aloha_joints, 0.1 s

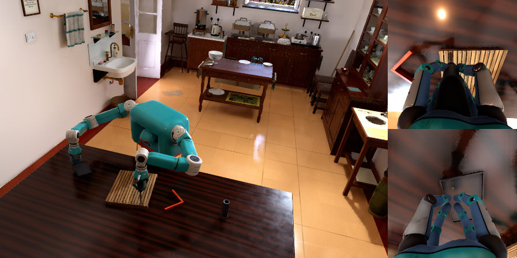R joints 63 42 -43 82 68 -103 -67, 545 -246 809, 0 1 -100, -34 94 1, 11, tips 0 -12 123, 12 0 123, 0 12 123, -12 0 123. L joints 64 75 -43 107 -89 100 39, 457 357 923, 6 0 -100, 99 -11 6, 22, tips 0 18 122, 19 0 122, 0 -17 122, -15 0 122. Torso joints 342. Base. Camera 1261 1415 2069, -66 -57 -49, -69 72 8
[1.123, 1.310, -0.755, 1.868, -1.551, 1.744, 0.685, 0.17, 0.000, 0.018, 0.122, 0.019, 0.000, 0.122, 0.000, -0.017, 0.122, -0.015, 0.000, 0.122, 1.091, 0.726, -0.748, 1.424, 1.180, -1.794, -1.167, 0.09, 0.000, -0.012, 0.123, 0.012, 0.000, 0.123, 0.000, 0.012, 0.123, -0.012, 0.000, 0.123, 0.342, 0.000, 0.000, 0.000]

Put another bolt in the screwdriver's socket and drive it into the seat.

[1.118, 1.308, -0.758, 1.867, -1.555, 1.738, 0.683, 0.06, 0.002, -0.001, 0.111, -0.012, -0.005, 0.099, 0.009, 0.014, 0.101, 0.006, -0.006, 0.109, 1.092, 0.724, -0.748, 1.422, 1.179, -1.794, -1.167, 0.09, 0.000, -0.012, 0.123, 0.012, 0.000, 0.123, 0.000, 0.012, 0.123, -0.012, 0.000, 0.123, 0.342, 0.000, 0.000, 0.000]
